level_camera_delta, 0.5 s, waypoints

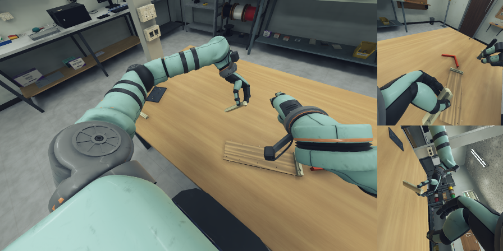R 235 303 247, 43 81 39, -18 -35 92, 38, tips 13 14 104, 18 65 105, 4 64 105. L 166 365 357, -5 60 -80, -87 -42 -26, 15, tips 13 -26 104, 18 -53 105, 4 -53 105. Base. Head 41 48. Camera 589, -7 81 59, 100 9 0

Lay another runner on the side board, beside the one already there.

R466496537509496490499t500500500i500500500m500500500 L562471489485467518485t501490497i500507498m500505498 B500500500 E499500
